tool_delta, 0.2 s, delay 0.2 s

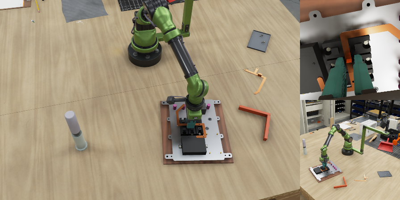R 166 976 631, 0 100 0, -2 0 100, 17. Camera 1033, 0 79 61, 100 0 0

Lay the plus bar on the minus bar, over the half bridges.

R500500494500500500500
